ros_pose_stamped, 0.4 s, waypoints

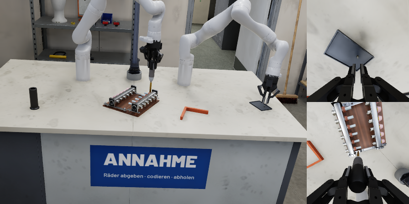R 334 94 975, 0 0 -100, -71 -70 0, 31. L 384 762 813, 21 -12 -97, 50 87 0, 11. Camera 2093 -18 1566, -90 7 -42, 4 100 7
right_pose: {position: {x: 0.3343, y: 0.0941, z: 0.9752}, orientation: {x: -0.922, y: 0.387, z: 0.000, w: 0.001}}
right_gripper: {position: 0.0314}
left_pose: {position: {x: 0.3836, y: 0.7621, z: 0.8133}, orientation: {x: 0.257, y: 0.958, z: -0.032, w: 0.120}}
left_gripper: {position: 0.0110}

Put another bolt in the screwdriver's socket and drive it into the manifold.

right_pose: {position: {x: 0.3336, y: 0.0933, z: 0.9798}, orientation: {x: -0.922, y: 0.387, z: 0.001, w: 0.000}}
right_gripper: {position: 0.0006}
left_pose: {position: {x: 0.3834, y: 0.7621, z: 0.8132}, orientation: {x: 0.257, y: 0.959, z: -0.032, w: 0.120}}
